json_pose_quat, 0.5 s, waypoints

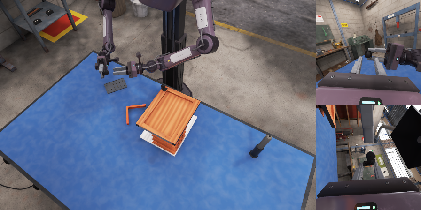R 543 -91 284, 71 64 29, -23 -19 96, 29. L 493 -28 293, 68 -74 2, -70 -65 -29, 35. Base. Camera 1047 670 1186, -45 -34 -83, -55 83 -4
{"right": {"position": [0.543, -0.091, 0.284], "rotation": [0.330, 0.237, 0.545, 0.734], "gripper": 0.029}, "left": {"position": [0.493, -0.028, 0.293], "rotation": [0.186, 0.593, -0.373, 0.689], "gripper": 0.035}, "base": [0.000, 0.000, 0.000]}

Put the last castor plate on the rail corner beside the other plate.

{"right": {"rotation": [0.330, 0.237, 0.545, 0.733], "gripper": 0.001}, "left": {"position": [0.529, -0.068, 0.295], "rotation": [0.187, 0.596, -0.374, 0.686]}}
